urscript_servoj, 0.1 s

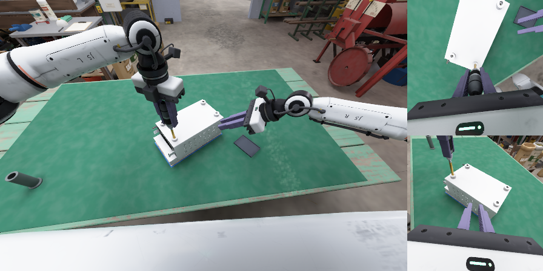R joints 73 59 -91 109 -86 32 -24, 498 -102 179, 31 68 -67, 91 -42 0, 20. L joints 88 27 -82 95 -91 98 42, 468 98 242, 0 0 -100, -42 -91 0, 30. Torso joints 401. Base. Camera 142 -4 600, 58 -3 -81, -5 -100 0
servoj([1.2794, 1.0220, -1.5851, 1.9093, -1.4967, 0.5658, -0.4143]) # right
rq_move(216) # right
servoj([1.5415, 0.4768, -1.4231, 1.6546, -1.5893, 1.7017, 0.7375]) # left
rq_move(196) # left
set_torso([0.401])
set_base([0.000, 0.000, 0.0000])

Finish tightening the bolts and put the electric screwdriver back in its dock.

servoj([1.2797, 1.0211, -1.5847, 1.9076, -1.4949, 0.5667, -0.4156]) # right
servoj([1.5351, 0.4780, -1.4271, 1.6558, -1.5948, 1.6949, 0.7254]) # left
rq_move(255) # left
set_base([0.000, 0.000, -0.0003])
